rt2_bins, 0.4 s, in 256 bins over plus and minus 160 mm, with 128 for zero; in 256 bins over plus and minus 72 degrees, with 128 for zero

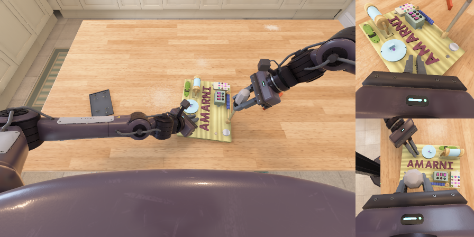R 429 -212 170, 0 58 -82, 100 0 1, 34. L 437 -73 36, 49 -59 -64, -77 -64 0, 9. Base. Head 0 62. Camera 118 -1 639, 47 0 -88, 0 -100 0

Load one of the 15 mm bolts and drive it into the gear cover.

0 129 129 132 128 128 128 255 128 128 123 128 128 128 233 128 128 128 128 128
